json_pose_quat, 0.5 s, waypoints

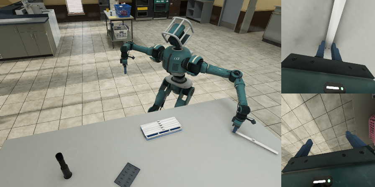R 390 -336 259, 0 0 -100, 64 76 0, 110. L 182 701 20, 0 1 -100, 100 -1 0, 21. Base. Camera 1346 799 999, -59 -57 -57, -70 72 0
{"right": {"position": [0.390, -0.336, 0.259], "rotation": [0.003, 0.343, 0.939, -0.001], "gripper": 0.110}, "left": {"position": [0.182, 0.701, 0.020], "rotation": [0.003, -0.712, -0.702, -0.004], "gripper": 0.021}, "base": [0.000, 0.000, 0.000]}

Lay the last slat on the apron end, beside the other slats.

{"right": {"position": [0.390, -0.335, 0.262], "rotation": [0.003, 0.341, 0.940, -0.001]}, "left": {"position": [0.128, 0.615, 0.020], "rotation": [0.002, -0.712, -0.702, -0.002], "gripper": 0.000}}
